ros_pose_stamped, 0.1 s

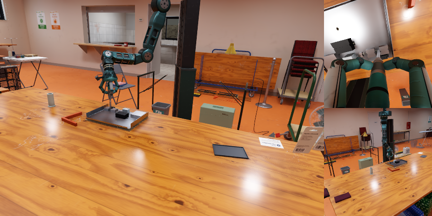R 402 199 124, -1 0 -100, 28 -96 0, 24, tips 0 -21 135, 18 11 134, -17 10 134. Base. Camera 231 1474 494, -12 -93 -34, -99 11 5
pose: {position: {x: 0.4016, y: 0.1990, z: 0.1243}, orientation: {x: -0.990, y: -0.139, z: 0.003, w: 0.002}}
gripper: {position: 0.0240}
thumb: {thumb_x: 0.0000, thumb_y: -0.0209, thumb_z: 0.1347}
index: {index_x: 0.0182, index_y: 0.0105, index_z: 0.1340}
middle: {middle_x: -0.0165, middle_y: 0.0095, middle_z: 0.1337}
base: {forward: 0.0000, left: 0.0000, turn_left: 0.000}

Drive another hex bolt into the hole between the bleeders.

pose: {position: {x: 0.3995, y: 0.1991, z: 0.1246}, orientation: {x: -0.990, y: -0.140, z: 0.003, w: 0.002}}
gripper: {position: 0.0089}
thumb: {thumb_x: 0.0010, thumb_y: -0.0088, thumb_z: 0.1258}
index: {index_x: 0.0027, index_y: -0.0045, index_z: 0.1200}
middle: {middle_x: -0.0055, middle_y: 0.0075, middle_z: 0.1267}
base: {forward: 0.0002, left: 0.0000, turn_left: 0.000}
